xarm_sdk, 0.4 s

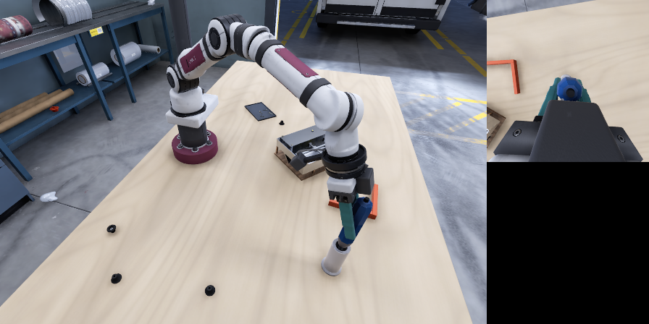R 522 -320 177, 35 -10 -93, -27 -96 0, 29. Camera 400 -648 591, -23 71 -66, 95 30 0
arm.set_servo_cartesian([521.8, -319.5, 177.5, 179.8, -21.2, -15.5])
arm.set_gripper_position(310)

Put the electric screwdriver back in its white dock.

arm.set_servo_cartesian([521.6, -319.1, 163.8, 179.9, -21.2, -15.5])
arm.set_gripper_position(2)
